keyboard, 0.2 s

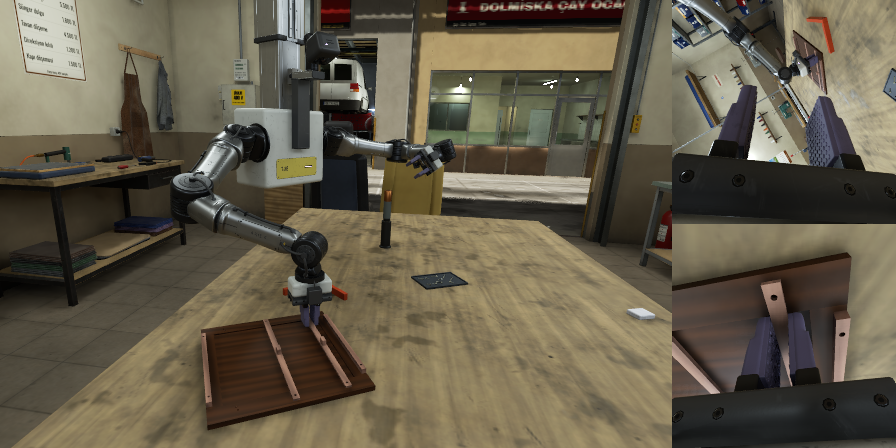R -54 452 841, 0 100 0, 94 0 35, 11. L 300 154 1456, -77 37 -52, 56 78 -27, 44. Base. Camera 1235, 1 25 97, 100 -2 0

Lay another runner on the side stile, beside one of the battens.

R> z14
